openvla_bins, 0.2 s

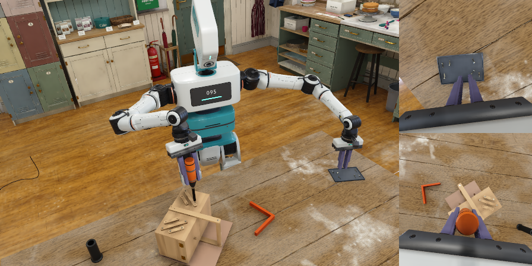R -28 178 1196, 20 93 32, -89 31 -33, 37. L 728 169 1576, 8 84 54, -99 11 -3, 17. Base. Camera 1854, -8 -83 -55

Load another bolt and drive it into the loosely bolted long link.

128 132 130 128 128 128 1 128 128 128 128 128 128 34 128 128 128
